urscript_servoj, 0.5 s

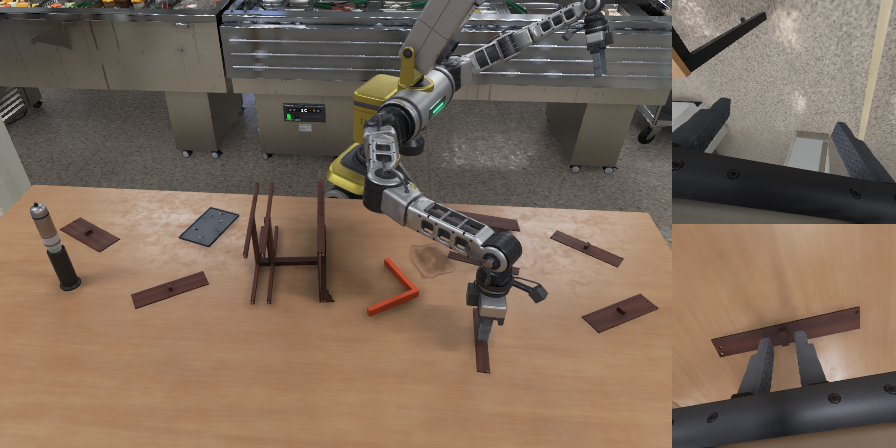R joints 102 66 -105 56 96 -90 -33, 463 -563 34, 0 0 -100, 37 -93 0, 24. L joints 98 73 -60 73 94 -103 4, 468 485 223, 39 -22 -90, 3 97 -22, 110. Torso joints 223. Base. Camera 594 -1356 888, -41 68 -61, 86 51 -1
servoj([1.7877, 1.1568, -1.8355, 0.9694, 1.6792, -1.5634, -0.5798]) # right
rq_move(199) # right
servoj([1.7149, 1.2657, -1.0544, 1.2673, 1.6398, -1.7971, 0.0780]) # left
rq_move(0) # left
set_torso([0.223])
set_base([0.000, 0.000, 0.0000])

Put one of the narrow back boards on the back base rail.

servoj([1.7465, 1.1619, -1.8309, 0.9758, 1.6879, -1.5210, -0.5785]) # right
